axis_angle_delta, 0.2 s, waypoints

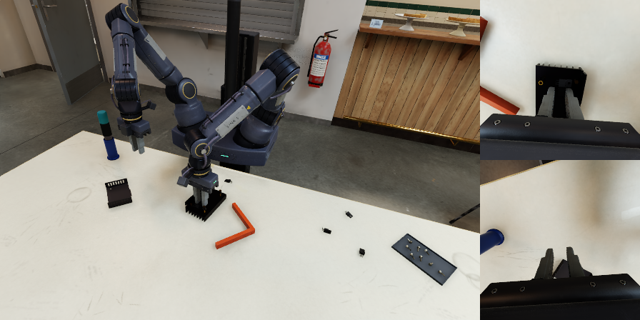R 402 -198 873, 0 0 -100, 17 99 0, 22. L 488 99 796, 1 2 -100, -18 -98 -2, 18. Base. Camera 1065 396 1420, -78 -24 -57, -33 94 6

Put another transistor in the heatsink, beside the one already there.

right position: 0.0 0.0 0.0; rotation: -0.54 0.83 -0.17 0.1
left position: 0.0 0.0 -0.1; gripper: 3.3
